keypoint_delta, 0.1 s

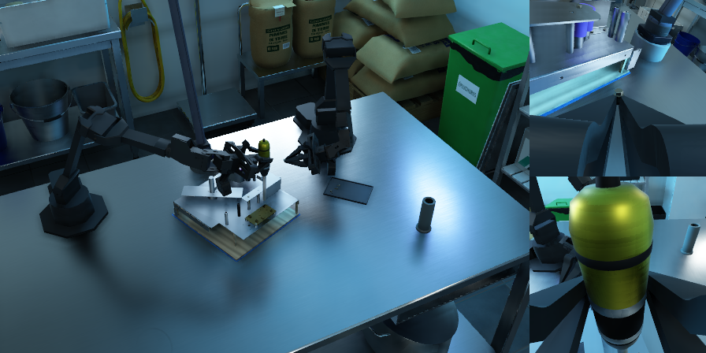R -12 1051 1395, 81 33 48, 51 -1 -86, 34. L 60 1208 1586, -91 41 11, 2 -21 98, 2. Camera 1308, -1 63 78, 100 1 0

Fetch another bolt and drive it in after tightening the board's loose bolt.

R501505500502500496497500505 L500500500500501496500499504
